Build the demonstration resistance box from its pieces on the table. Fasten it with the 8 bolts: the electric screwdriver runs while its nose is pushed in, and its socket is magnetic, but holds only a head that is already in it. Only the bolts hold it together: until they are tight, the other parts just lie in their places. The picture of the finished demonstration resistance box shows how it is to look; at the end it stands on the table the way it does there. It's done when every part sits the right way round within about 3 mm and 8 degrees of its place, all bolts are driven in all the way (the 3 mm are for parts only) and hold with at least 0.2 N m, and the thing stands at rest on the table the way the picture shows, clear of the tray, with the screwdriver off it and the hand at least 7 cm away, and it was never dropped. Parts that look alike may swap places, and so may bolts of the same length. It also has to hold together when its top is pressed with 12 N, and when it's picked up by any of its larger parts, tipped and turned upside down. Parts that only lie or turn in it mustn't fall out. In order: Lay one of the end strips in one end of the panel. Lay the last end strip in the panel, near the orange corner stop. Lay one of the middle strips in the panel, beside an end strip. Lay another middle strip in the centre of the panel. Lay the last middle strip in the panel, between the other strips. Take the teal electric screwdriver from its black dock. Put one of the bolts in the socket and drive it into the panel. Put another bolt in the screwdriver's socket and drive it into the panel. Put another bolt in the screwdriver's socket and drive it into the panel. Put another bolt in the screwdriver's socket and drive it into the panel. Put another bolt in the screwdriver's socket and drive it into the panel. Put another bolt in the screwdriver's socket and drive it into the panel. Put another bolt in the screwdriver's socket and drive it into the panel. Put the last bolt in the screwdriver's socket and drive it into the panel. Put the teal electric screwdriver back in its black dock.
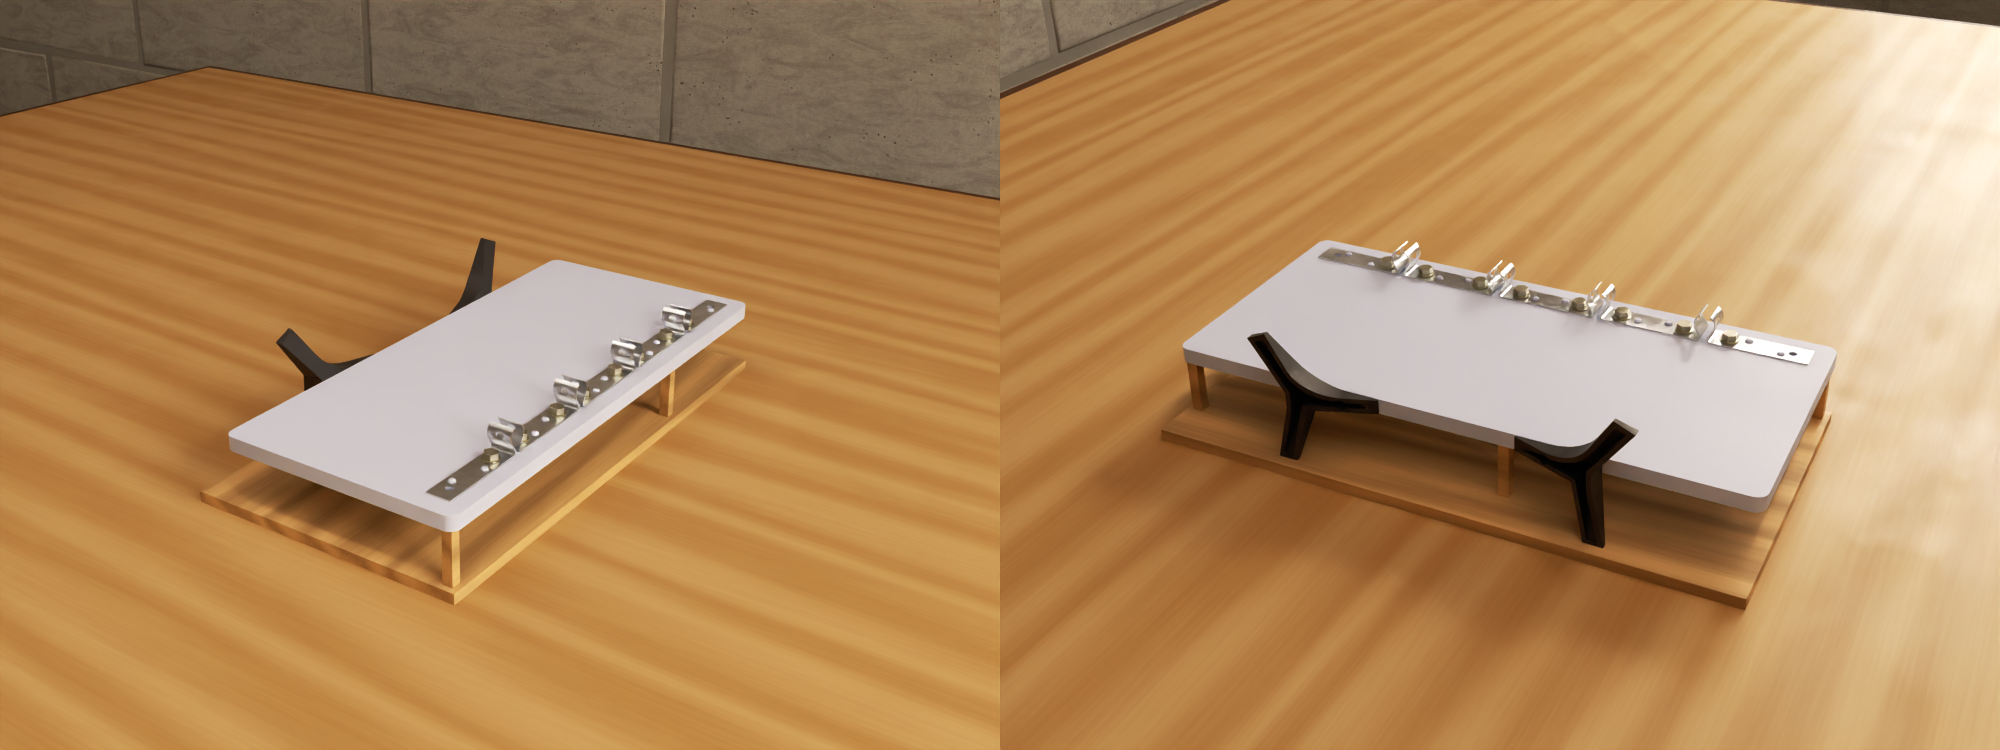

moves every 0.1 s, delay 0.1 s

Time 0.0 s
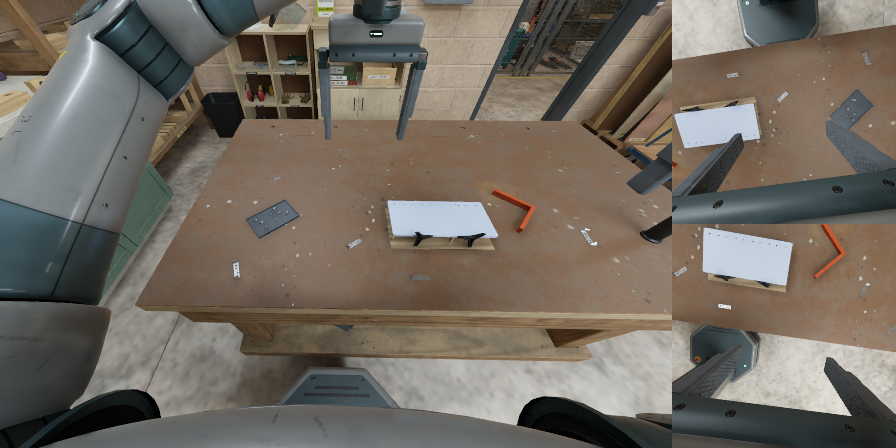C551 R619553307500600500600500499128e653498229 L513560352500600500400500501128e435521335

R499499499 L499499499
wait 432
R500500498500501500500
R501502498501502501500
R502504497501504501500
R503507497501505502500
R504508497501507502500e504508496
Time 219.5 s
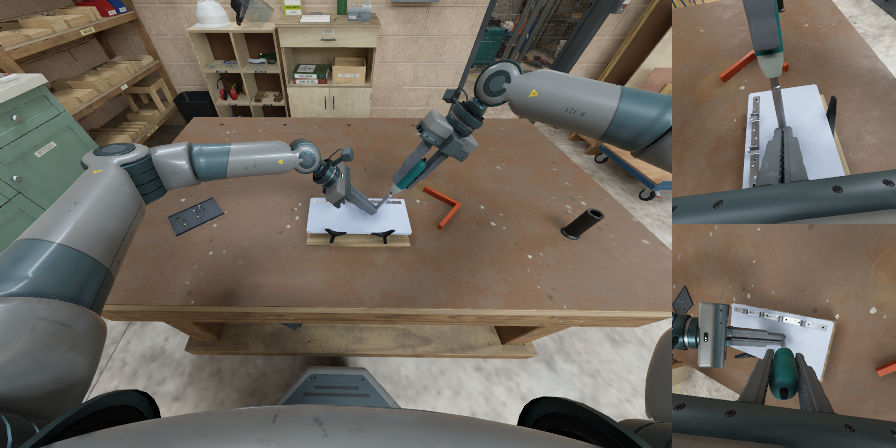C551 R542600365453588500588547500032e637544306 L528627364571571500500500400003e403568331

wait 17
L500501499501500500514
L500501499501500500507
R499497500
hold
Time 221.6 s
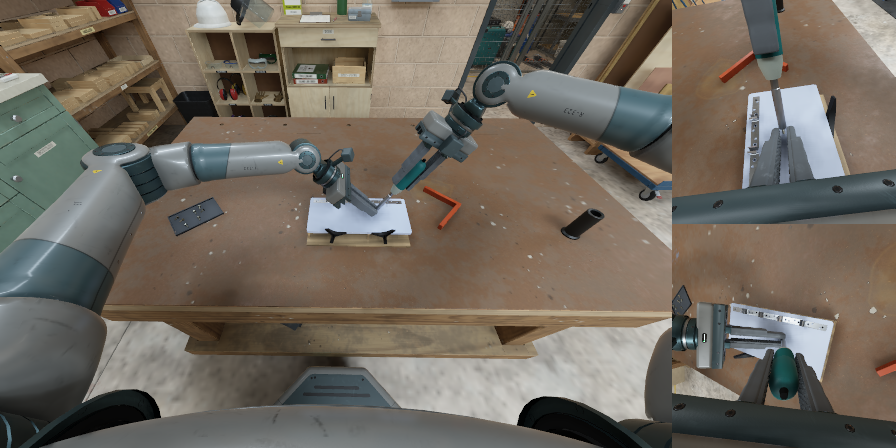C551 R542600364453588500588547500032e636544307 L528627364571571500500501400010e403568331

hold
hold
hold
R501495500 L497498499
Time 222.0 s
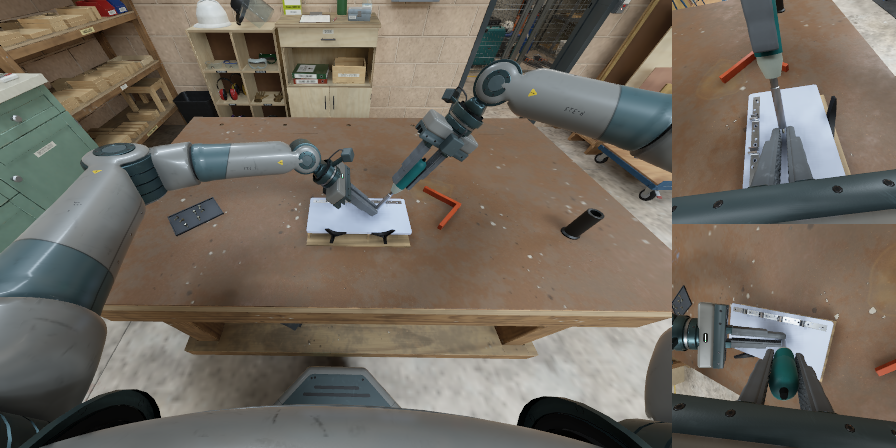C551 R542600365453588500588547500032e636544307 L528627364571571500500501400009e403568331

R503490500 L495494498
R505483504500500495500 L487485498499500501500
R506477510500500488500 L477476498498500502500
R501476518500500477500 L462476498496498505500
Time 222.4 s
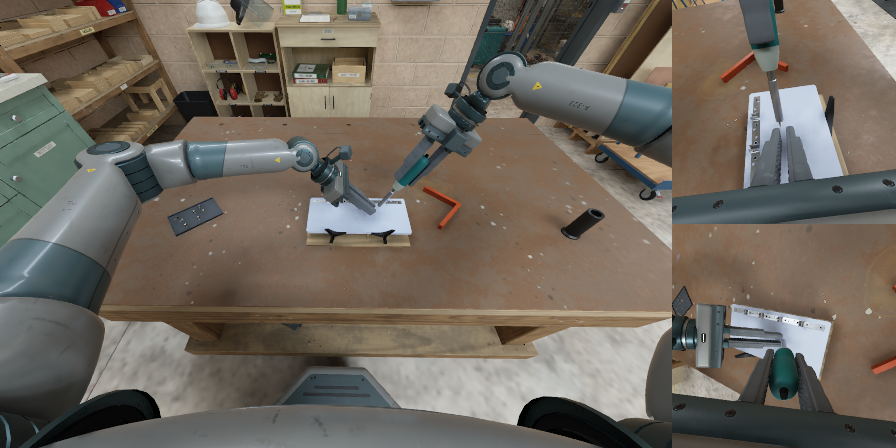C551 R544595367460592500592540500032e634541308 L523622364570572500500499400009e400565330

R494478525499500468500 L447484498493496509500
R490488526500500466500e426458544 L435494499490495512500
R490503522500500471500 L430500500489494514500e472480487
R494515514501501481500 L429504499488494516500
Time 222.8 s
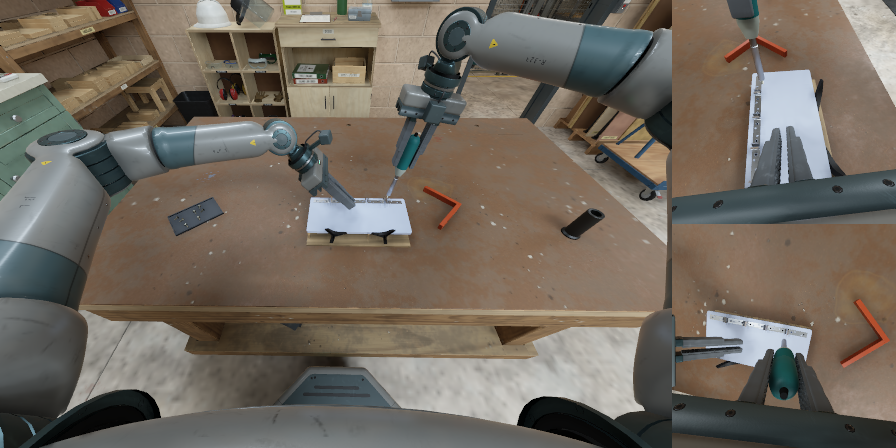C551 R542591374492600499600508500032e614527321 L505619364561579496506490401009e390558326

R498518506 L431504498489493517500
R501514500501500497500 L431507498489493517500
L431505499489492517500
L430505500489492517500
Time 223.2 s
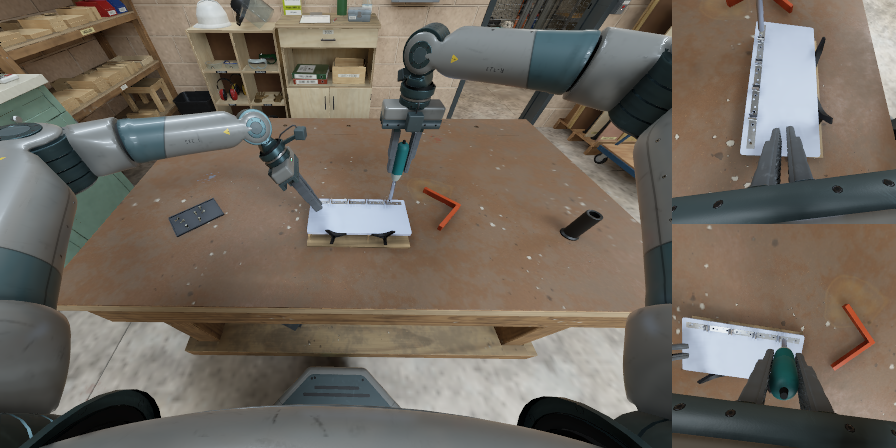C551 R541598376500600500600500500032e609528324 L481623363546588490518479404009e381553321

R499499499 L429505501490492518500e489484492
L428506500491492518500
L429506500491492518500
L430506499491492518500
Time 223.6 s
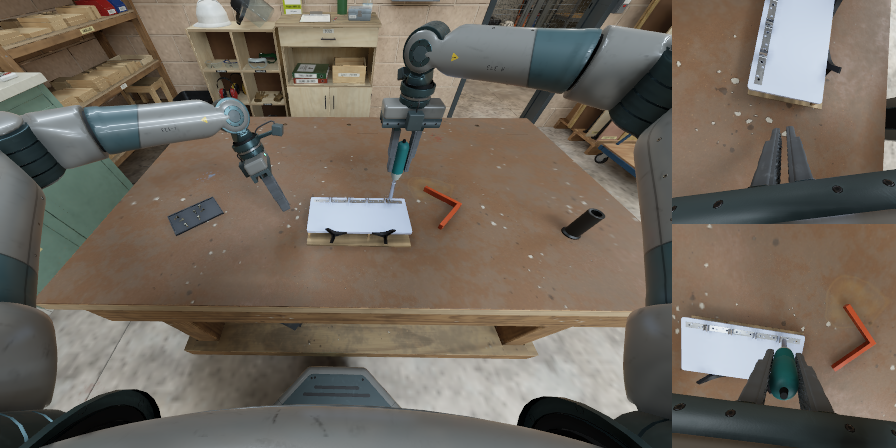C551 R541597376500600500600500500032e609527324 L454623363527595482534473410009e376547317

L431507499492491519500
L431506499493491519500e496490496
L431505499493491519500
L430503500494492519500
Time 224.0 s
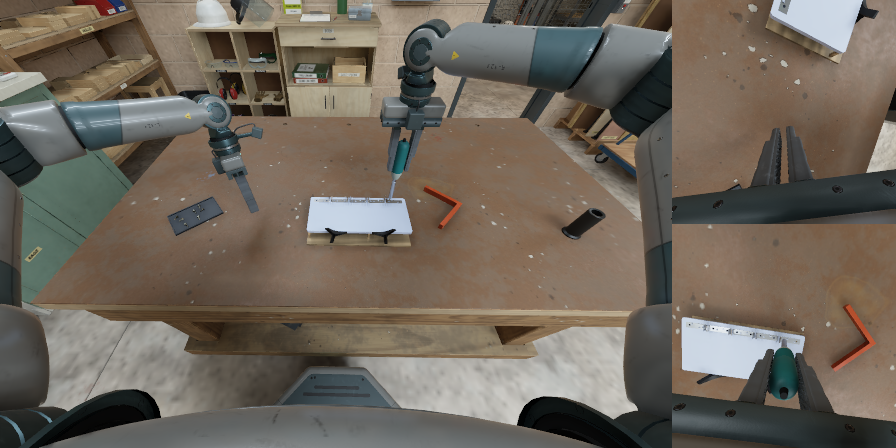C551 R541597376500600500600500500032e609527324 L433625363511596476547473416009e373543314

L430502500494492519500
L429502500495492520500
L429502500495491520500e501495501
L428503500496491520500
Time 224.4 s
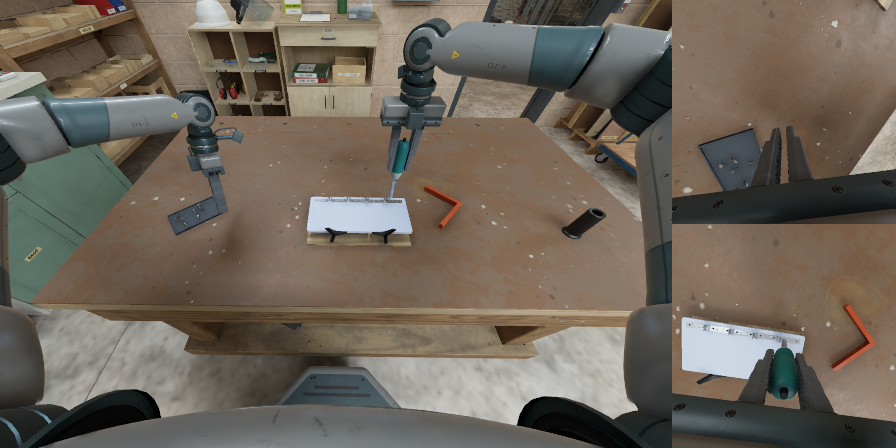C551 R541597376500600500600500500032e609527324 L409626363493595469560479423009e371542313

L428502500496492520500
L430504499497493519500
L434505499497493519500
L442507498498494517500
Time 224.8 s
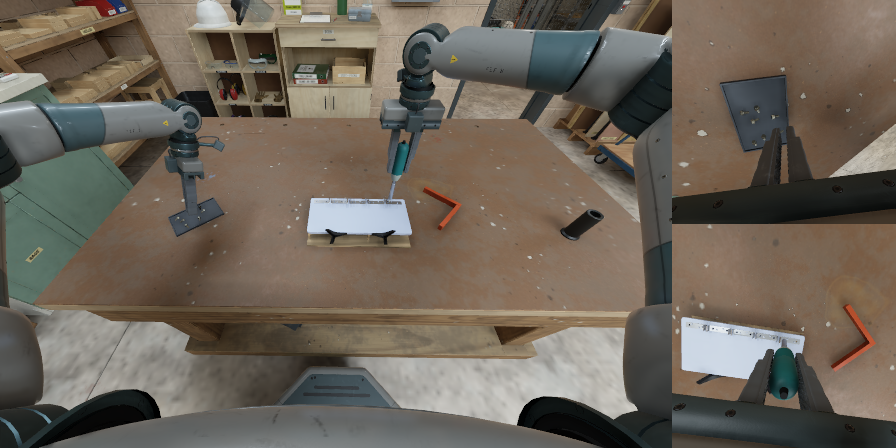C551 R541598376501600500600499500032e609528324 L385629363476590463571490430009e370543312

L450509497499495515500
L464511498499496511500
L479513498500498507500
L492511499500499504500
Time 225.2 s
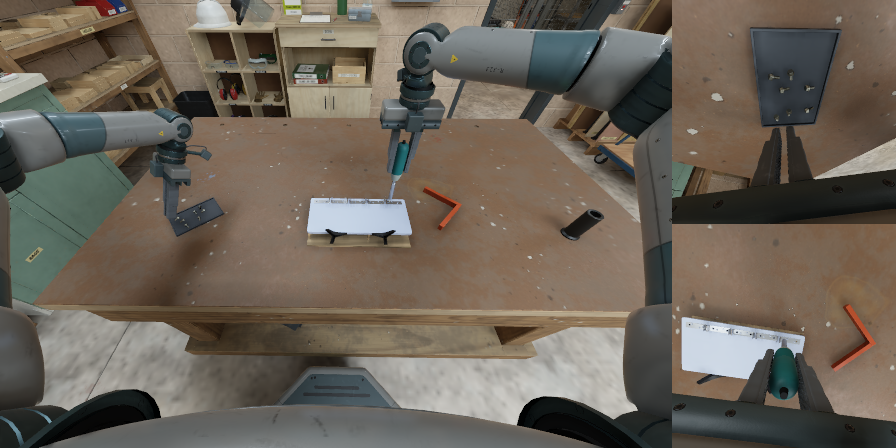C551 R541598376501600500600499500032e609528324 L370634362466585460576499435009e371546313

hold
hold
hold
hold
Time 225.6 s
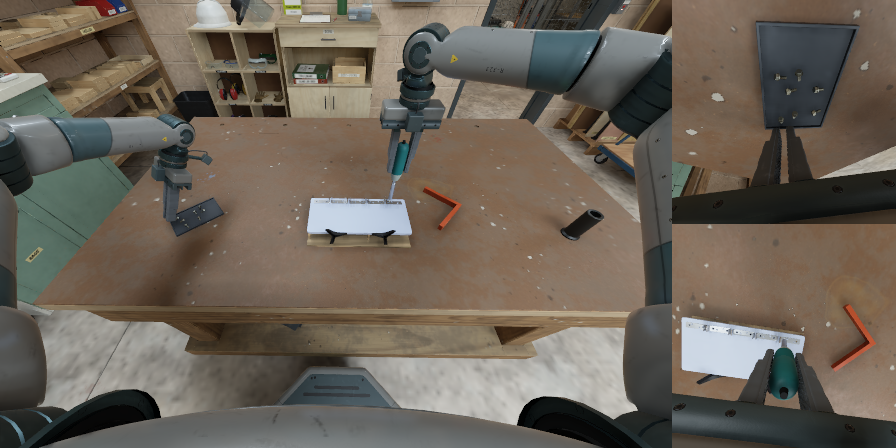C551 R541598376500600500600500500032e609528324 L370635362465585460576500435009e371547313

hold
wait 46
R500501499 L500499499501501499500
R500503499 L500499499502501498500
R500505499 L500499500504501496500
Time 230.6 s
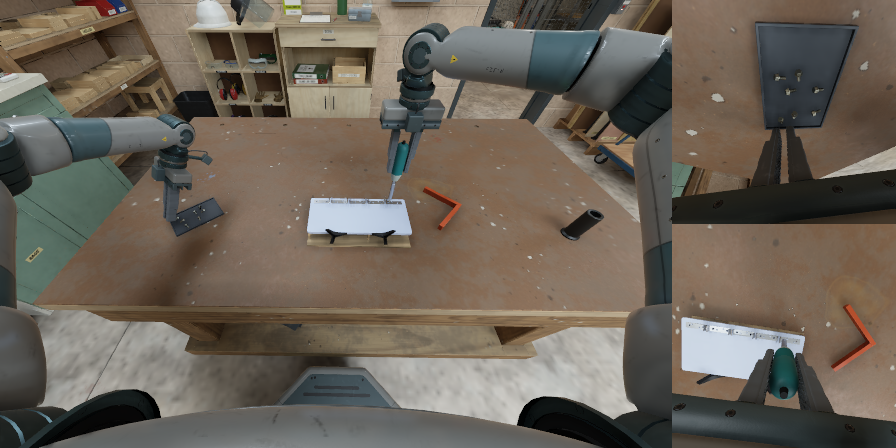C551 R541599376501600500600499500032e609528324 L370635362466585461575500434009e370547312

R500503499 L500499500505501495500
L500500500506501494500
R500499498 L500502500506502495500
L500505499504501497500
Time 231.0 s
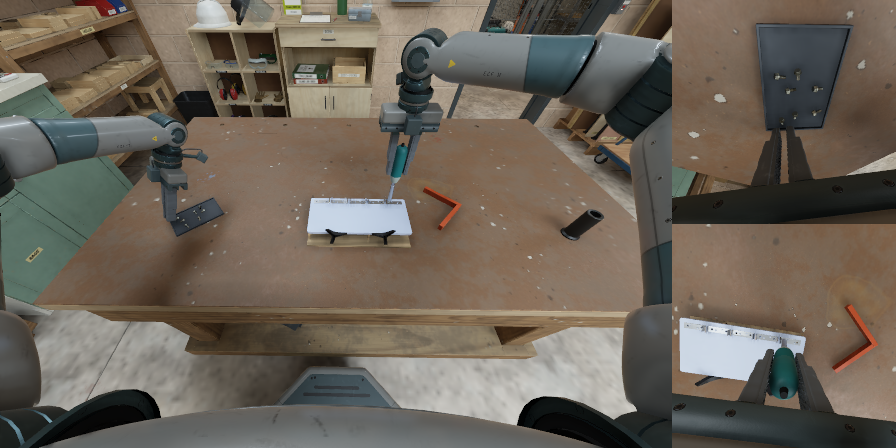C551 R541600376501600500600499500032e609529324 L370635363470590467574500433009e366546308

L501506499e501501501
L501506499
hold
L501501499
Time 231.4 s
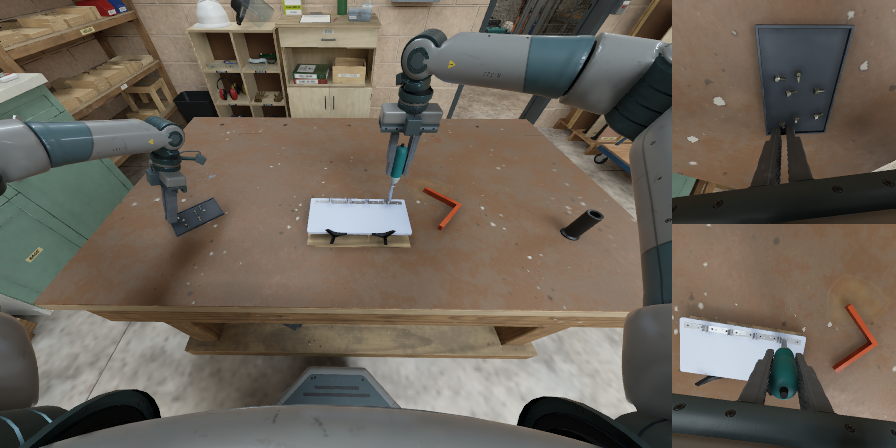C551 R541600376501600500600499500032e609529324 L370638363471590468574500433009e366546308

hold
hold
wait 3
L500499499500500500503
R501501499 L500499499500500500503
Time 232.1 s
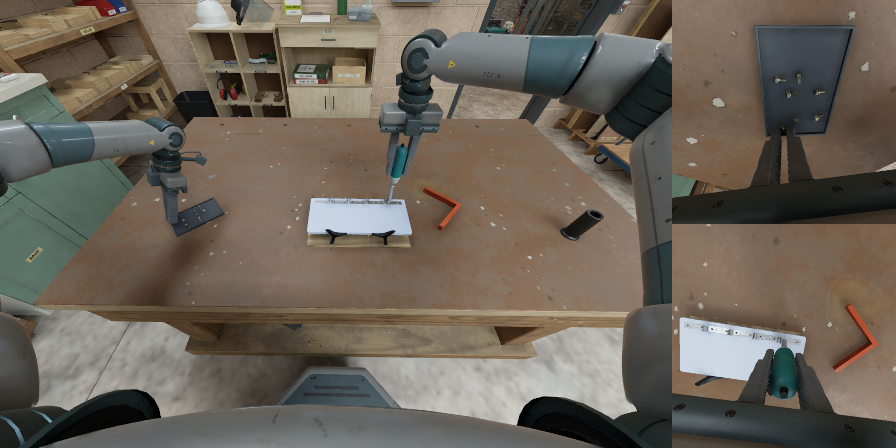C551 R541600376501600500600499500032e609529324 L370638363471590468574500433012e366546308

R501503498 L501499499500500500495
R501505498
R500505499
R500504499 L502499500
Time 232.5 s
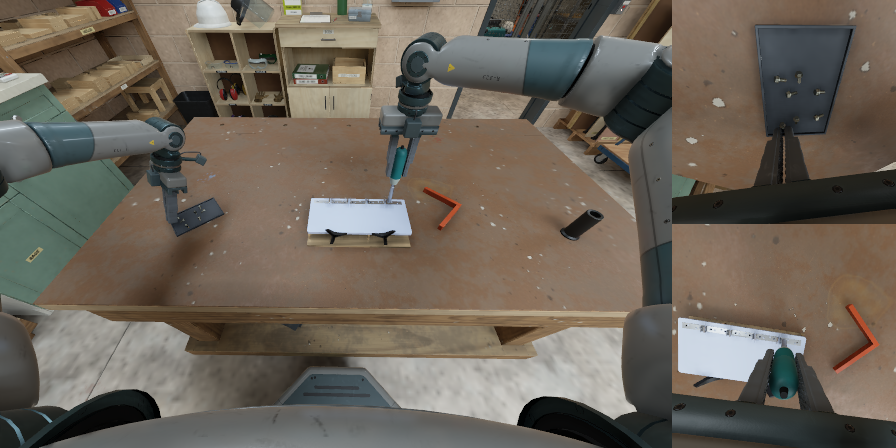C551 R541601376501600500600499500032e609530324 L370638363471590468574500433005e366546308

R500506498
L502499501
hold
hold
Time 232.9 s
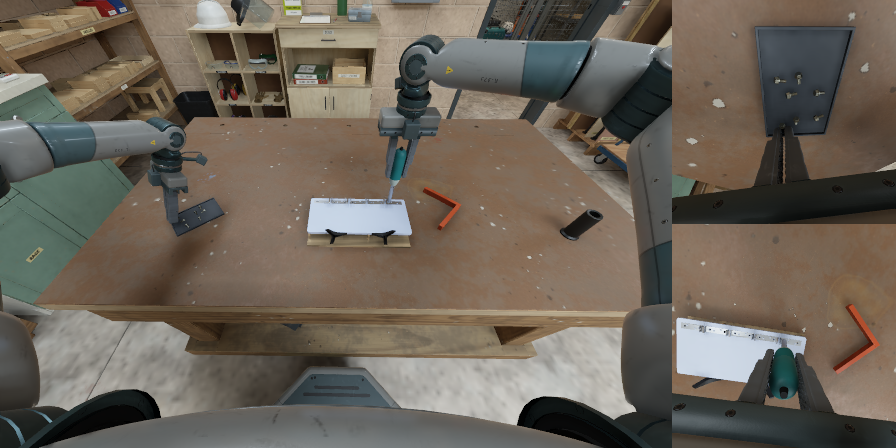C551 R541602376501600500600499500032e609530325 L370638363471590468574500433005e366547309

hold
L501499499501500500495
hold
hold
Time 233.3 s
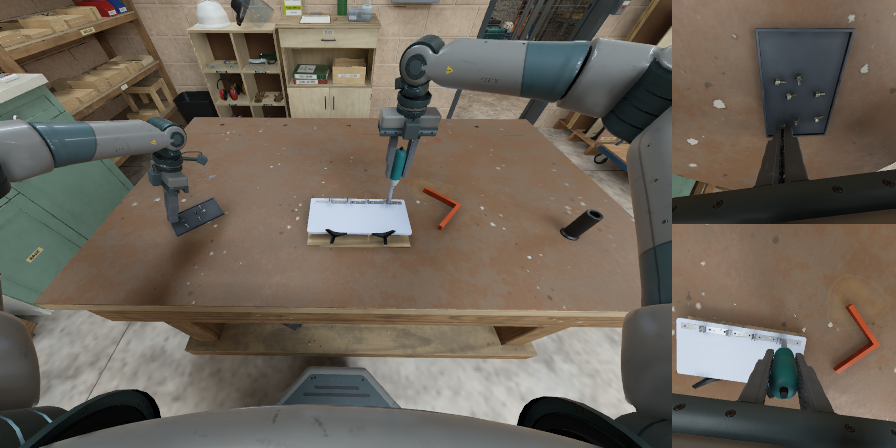C551 R541602376501600500600499500032e609530325 L370638363471591469574500433003e366546308

hold
hold
hold
hold
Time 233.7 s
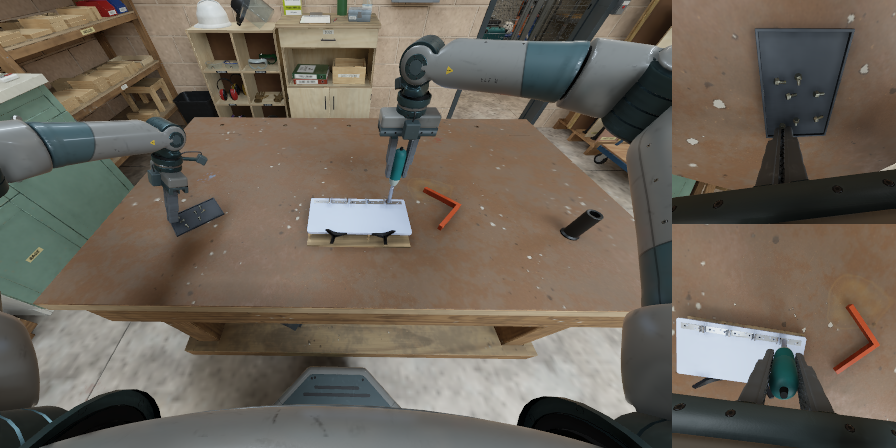C551 R541602376501600500600499500032e609530325 L370638363471591469574500433003e366546308

hold
hold
hold
hold
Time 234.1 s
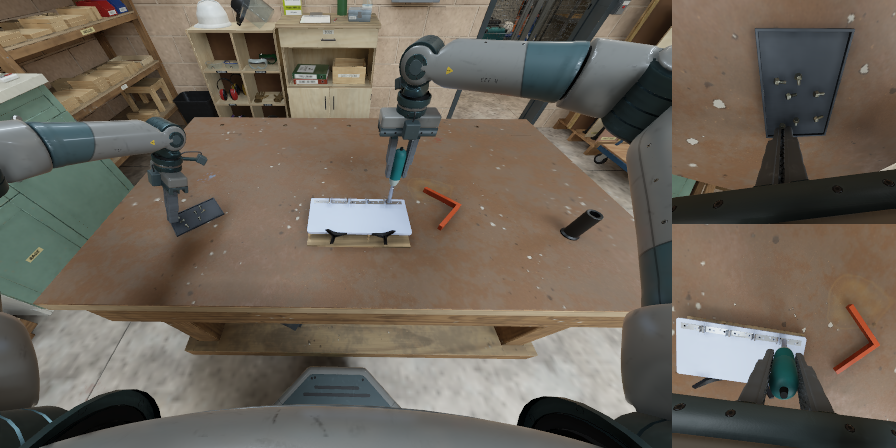C551 R541602376501600500600499500032e609530325 L370638363471591469574500433003e366546308

hold
hold
hold
hold
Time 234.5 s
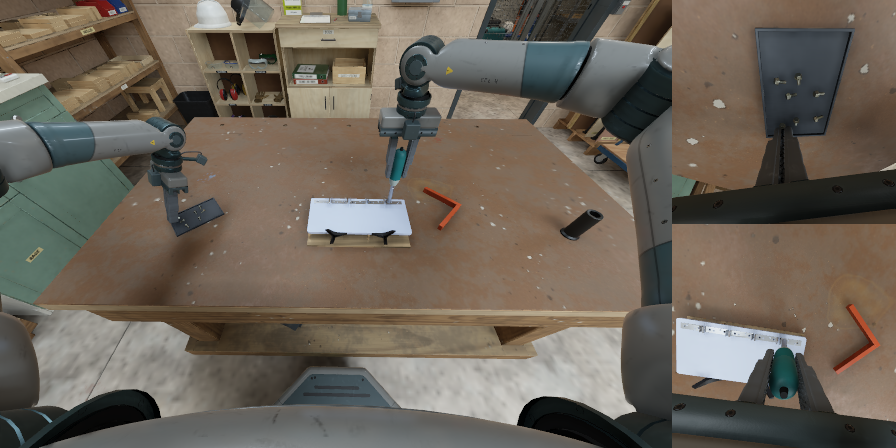C551 R541602376501600500600499500032e609530325 L370638363471591469574500433003e366546308

hold
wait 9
L501496499
R501504499 L501491499
R501505499 L506485499500501499500
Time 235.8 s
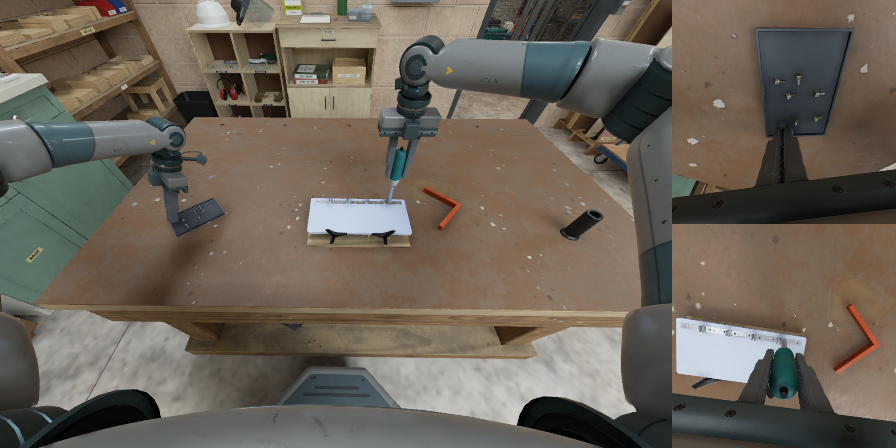C551 R541602376501600500600499500032e609530325 L370637363471591469574500433003e366546308

R502506499 L517480498500502496500
R502506499 L533480498500504492500
L550484498501505488500
L561490498501507486500
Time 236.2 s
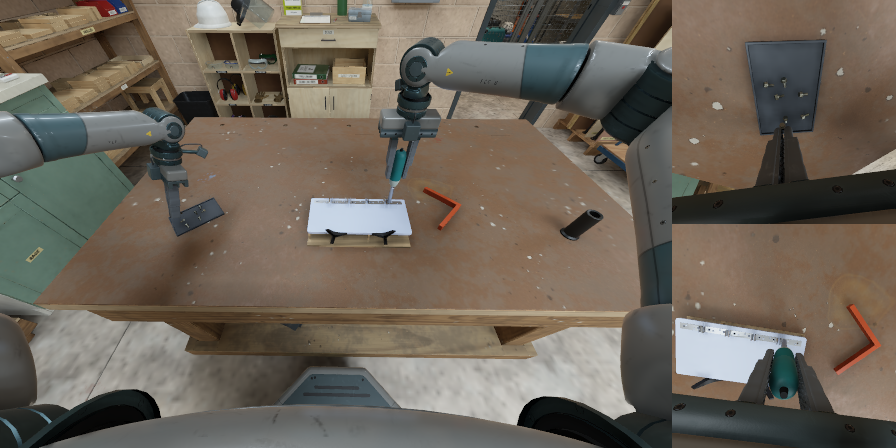C551 R541603376501600500600499500032e609531325 L379631363477593471571495430003e365543308

L567494497501507485500
L569496498502508484500e507500507
L570495498503508483500
L570494499503508483500
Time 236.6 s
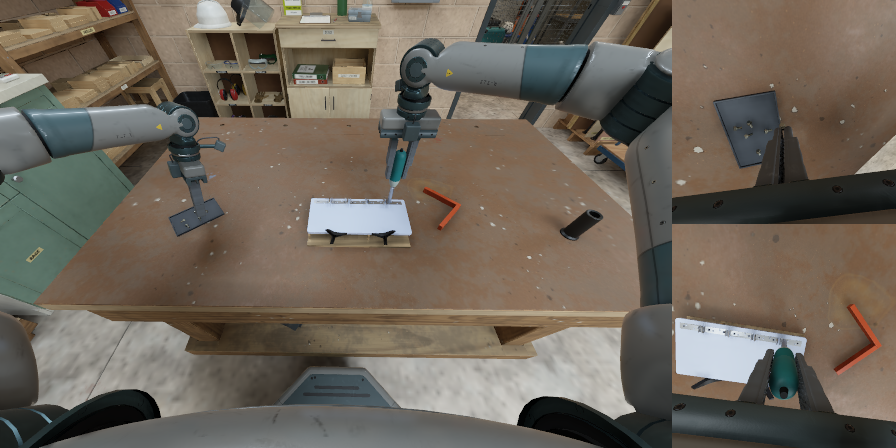C551 R541604376500600500600500500032e609531325 L402631363491596475562485423003e367544309

L570494499503508483500
L568494500504508484500
L567495502505508484500e512505510
L567495502505508484500
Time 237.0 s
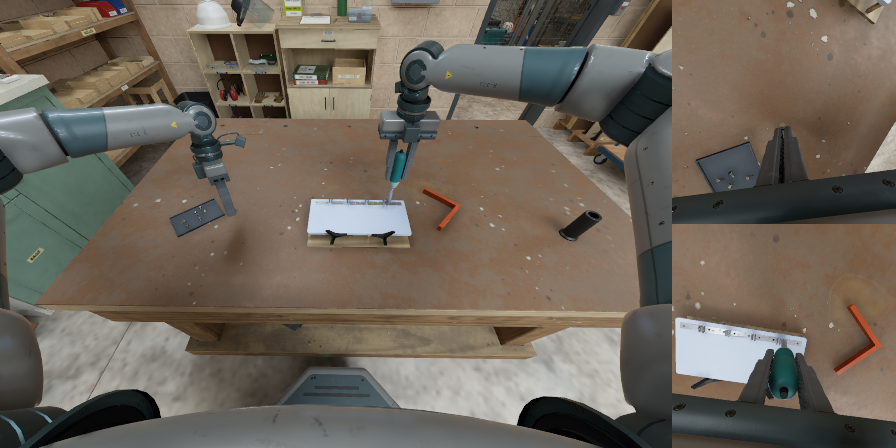C551 R541604376500600500600500500032e609531325 L426629363507598479550478416003e370545312

L568494501505509484500
L570491499506509484500
L571490498506508484500
L571489499507508484500e516507513
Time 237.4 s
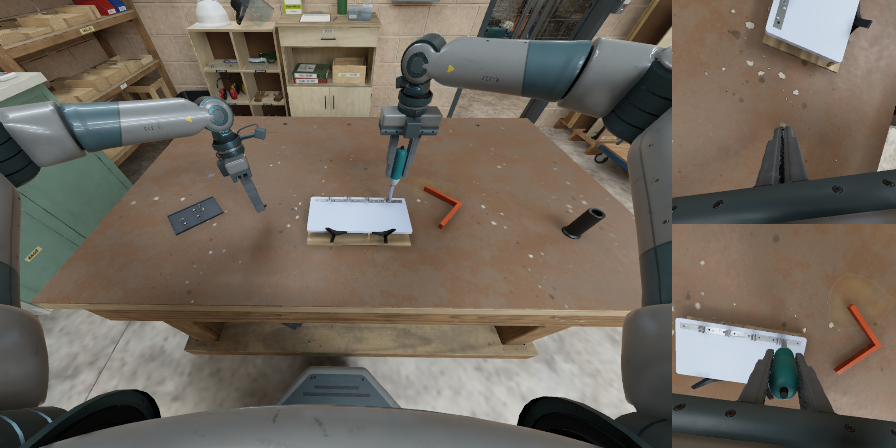C551 R541602376500600500600500500032e609530325 L453624364525596485535476410003e374545316

L570491500507508484500
L569492500507508485500
L568492500507508485500
L568492499508507485500
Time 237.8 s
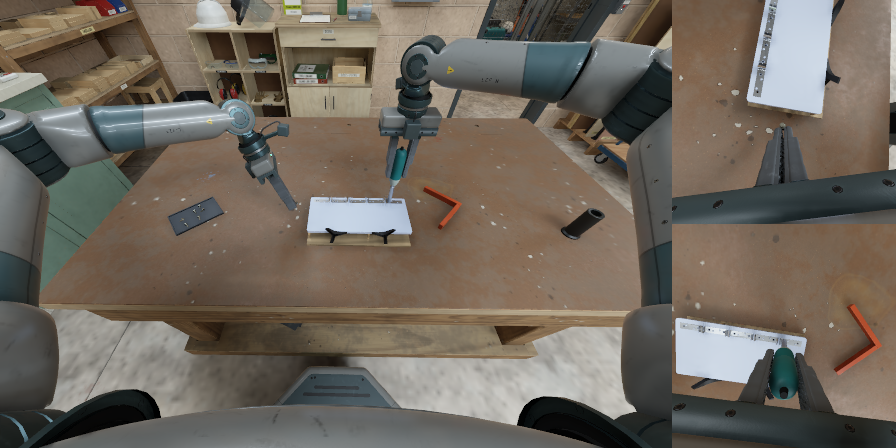C551 R541602376500600500600500500032e609531325 L473622364538592489524478405003e381549321

L570492499509507485500e523513514
Re498501502 L570492498509507485500
L568491499509507485500
L567490500509507485500
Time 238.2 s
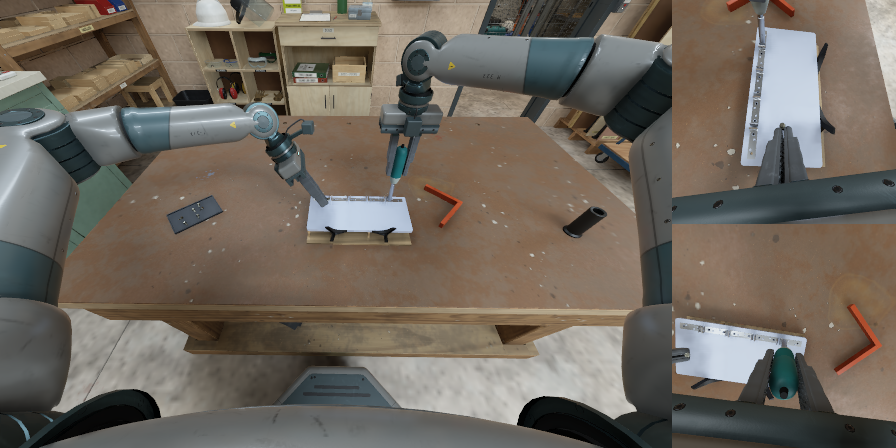C551 R541601376500600500600500500032e609530324 L497619364553585494512485402003e389551326

L567492500510507485500
L566493500510506486500
L561497501510505487500
L549504501508504490500
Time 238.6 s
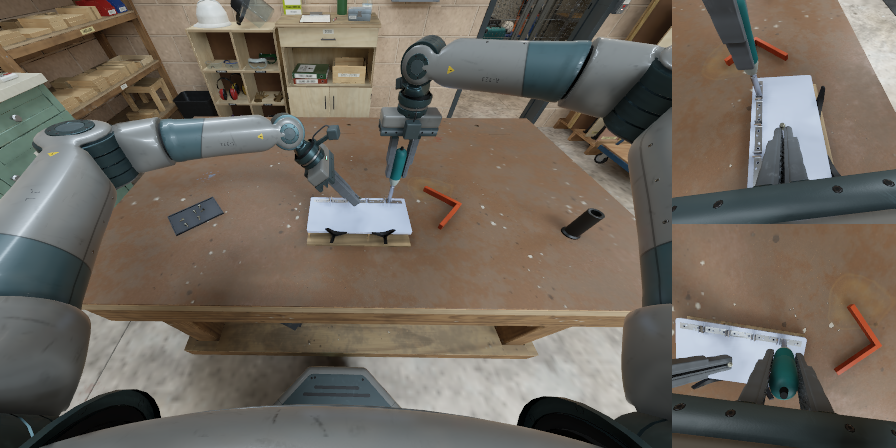C551 R541602376500600500600500500032e609530325 L520617365566575498502495400003e399558331

L530515501506503493500
L514521500503501496500
L504521498
L501516498
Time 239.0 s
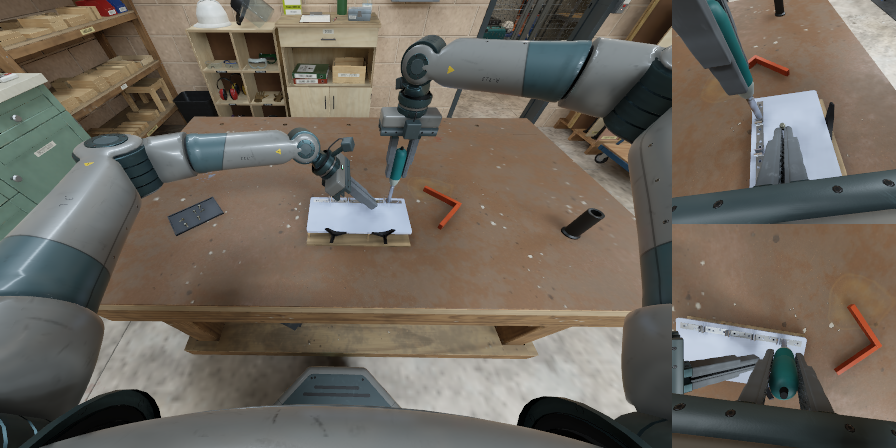C551 R541602376500600500600500500032e609530324 L528623365570571500500500400003e403565332

L500511498
L500508499
L500506499
L500504499
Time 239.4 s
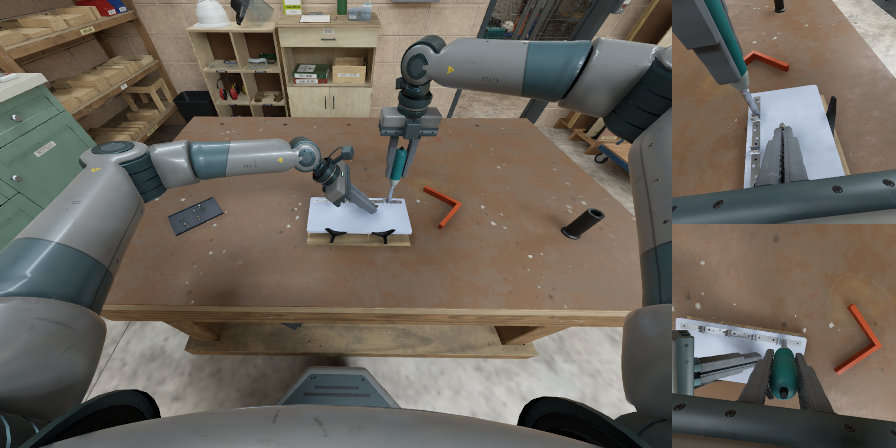C551 R541602376500600500600500500032e609530325 L528626365570571500500500400003e403567332

L500502499
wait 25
R501502499
R501500499
R501498499
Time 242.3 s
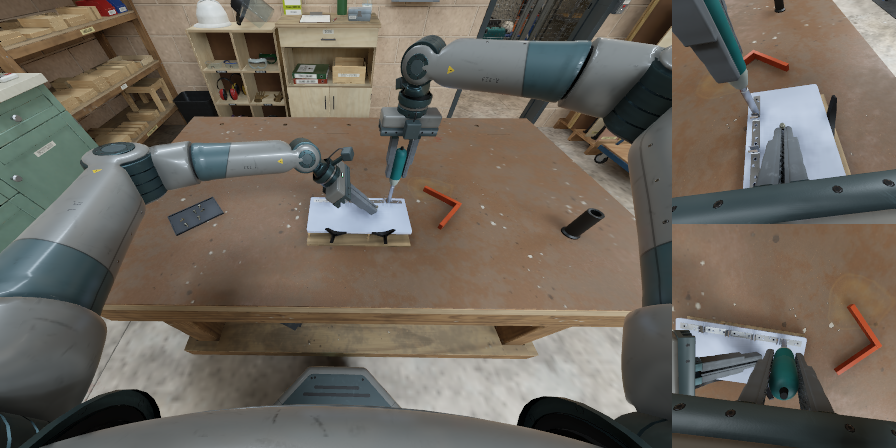C551 R541602376500600500600500500032e609530325 L528626365571571500500500400003e403567332

R501496499
R501494499
R500491499
R500487499
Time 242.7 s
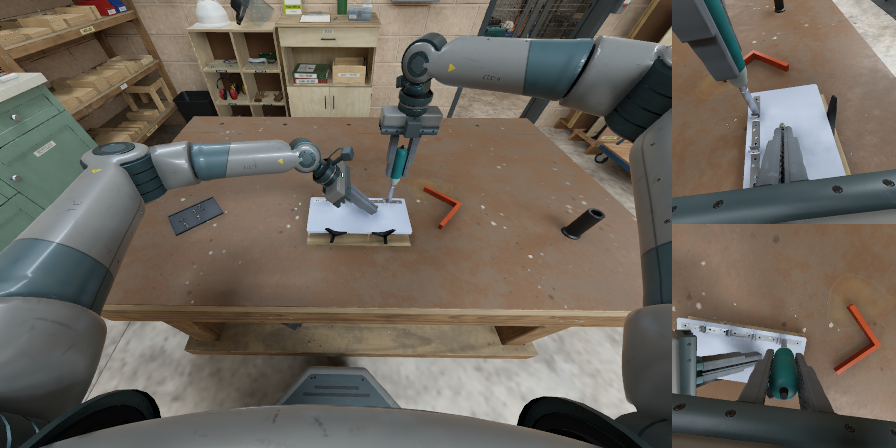C551 R541600376500600499600500500032e609529324 L528626364571571500500500400003e403567331

R500484499
R499484498
R497479495
R492475488500500501500
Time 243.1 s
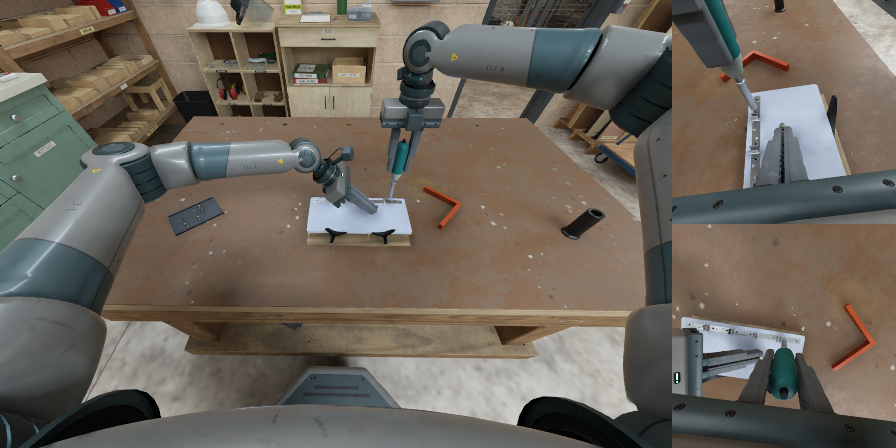C551 R541594375500600500600500500032e608527324 L528626365571571500500500400003e403567331

R482475478500500504500
R476484471500500505500
R476496472500500505500
R481506478499500504500
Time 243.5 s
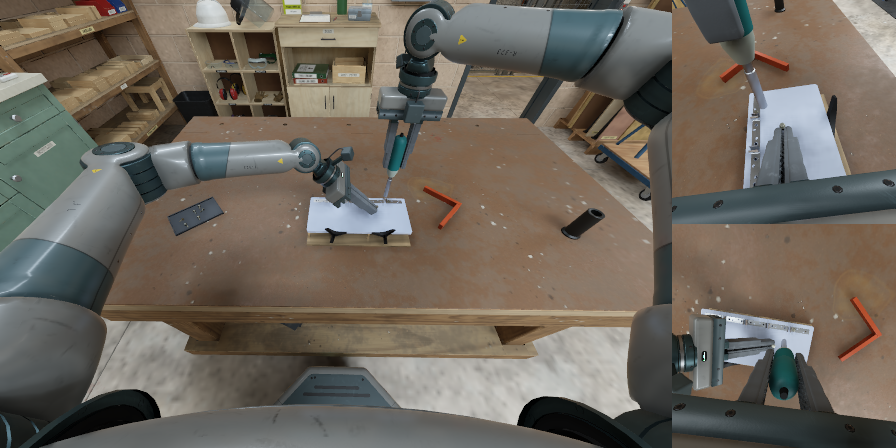C551 R534590368496600500600504500032e609524322 L528626365571571500500500400003e403567331

R489511487e500506502
R494510494
hold
hold
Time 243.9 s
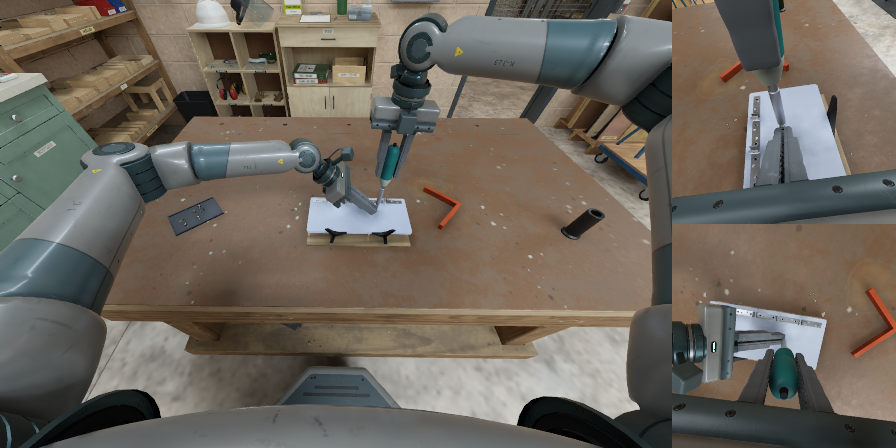C551 R531594365494600499600506500032e609526323 L528627365571571500500500400003e403567331

R500499499
hold
hold
hold
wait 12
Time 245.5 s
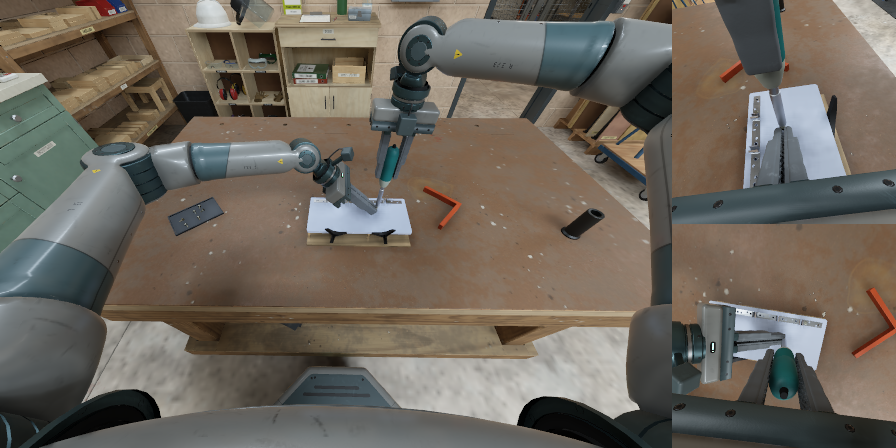C551 R531594365494600499600506500032e610526323 L528627365571571500500500400003e403567331

hold
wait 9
R500500500
R500502501
R499505501
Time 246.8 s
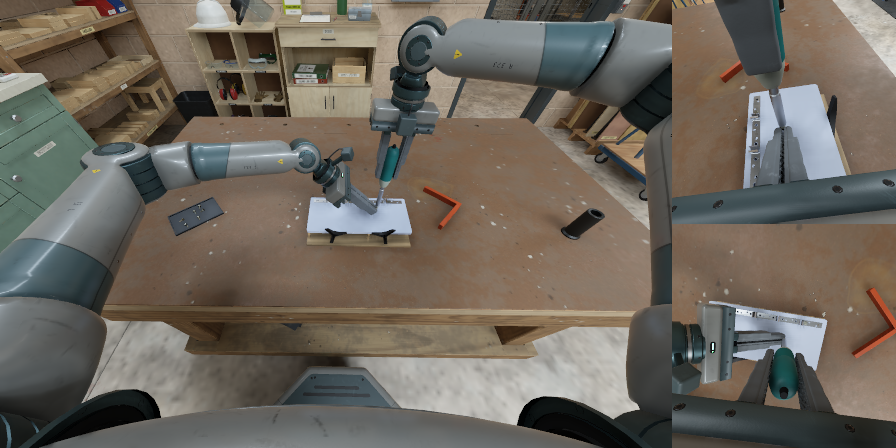C551 R531594365494600499600506500032e610526323 L528627365571571500500500400003e403567331

R499508500
R499507499
hold
R500503499
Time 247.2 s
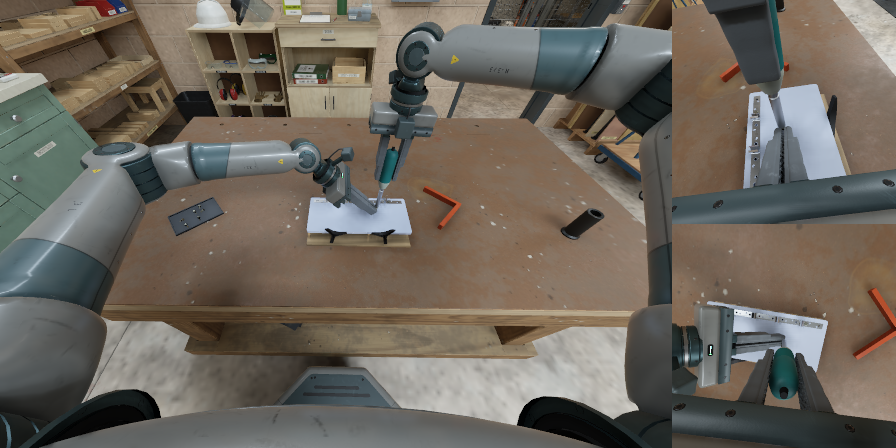C551 R531596365494600499600506500032e609527324 L528627365571571500500500400003e403567332

R500501499
R500499499
R500499499
R500500499501500500500
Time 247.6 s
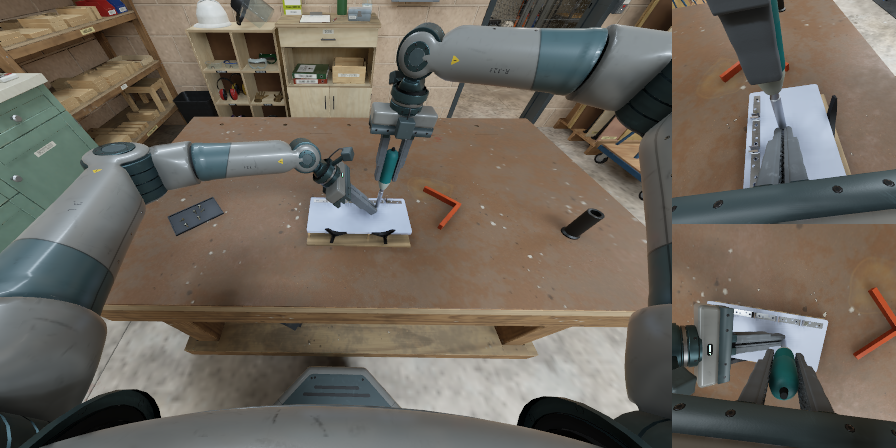C551 R531596365494600499600506500032e609527323 L528627365571571500500500400003e403567332

hold
hold
hold
hold
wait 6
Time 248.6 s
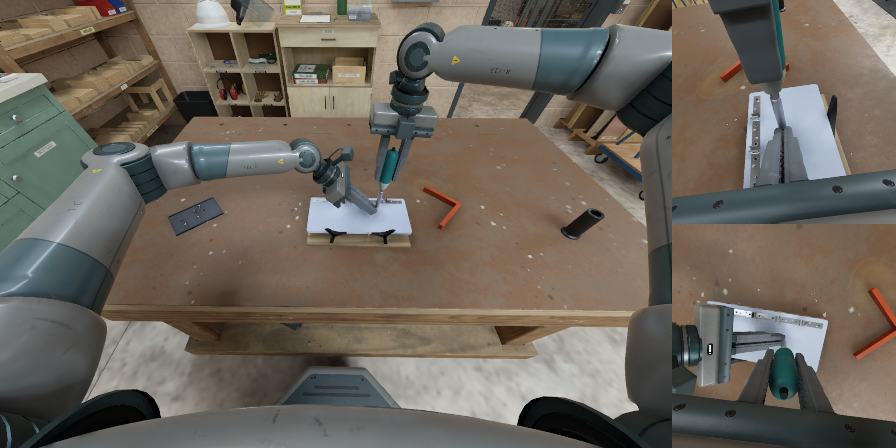C551 R531596365494600499600506500032e610527323 L528627365571571500500500400003e403567332

hold
R500499500
R500497500
hold
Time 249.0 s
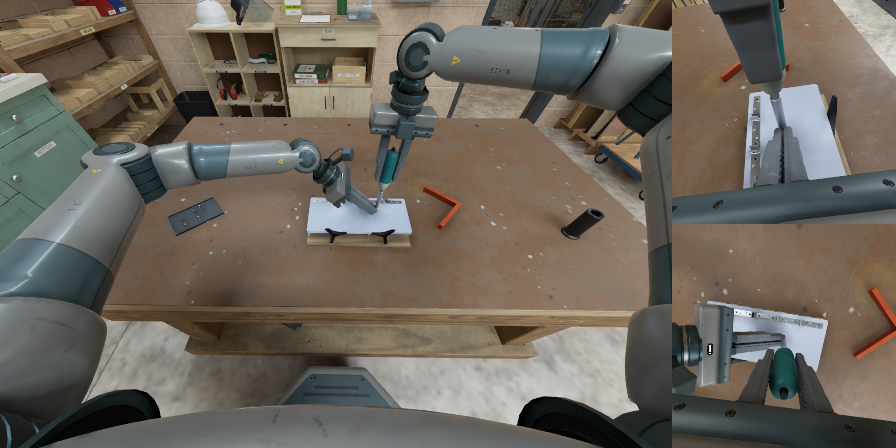C551 R531596365494600499600506500032e610527323 L528627365571571500500500400003e403567332

hold
hold
hold
hold
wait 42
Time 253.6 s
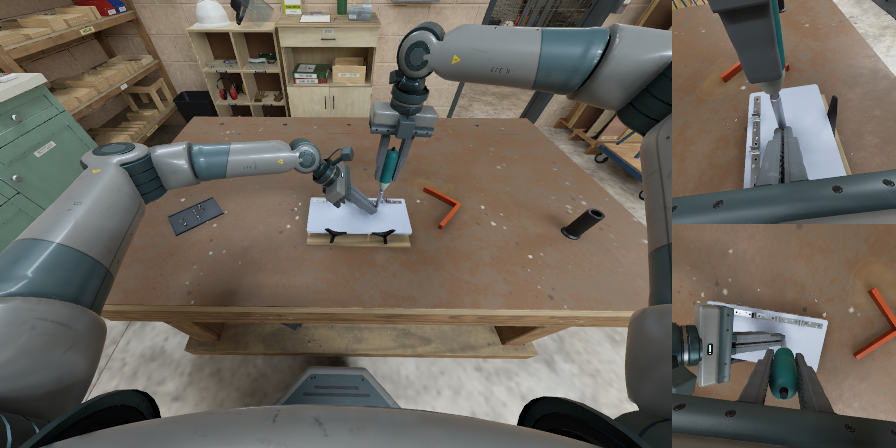C551 R531596365494600499600506500032e610527323 L528627365571571500500500400003e403567331

hold
hold
hold
hold
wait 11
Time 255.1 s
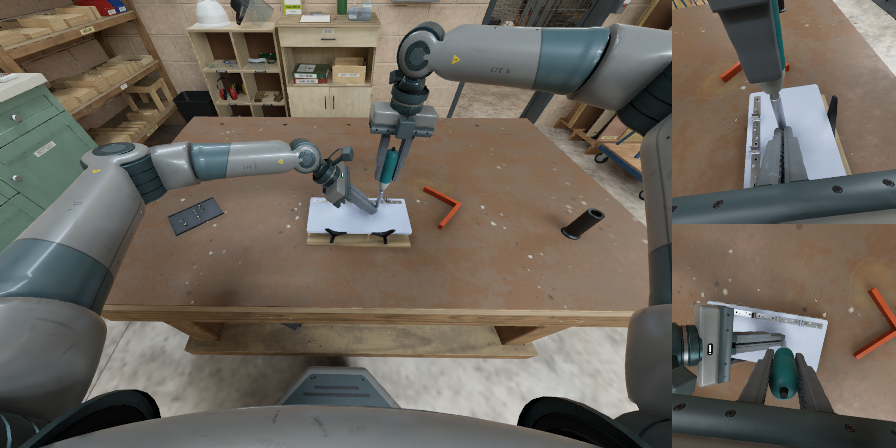C551 R531596365494600499600506500032e610527323 L528627365571571500500500400003e403567331

hold
L499502498500500501515
L499502498500500501507
hold
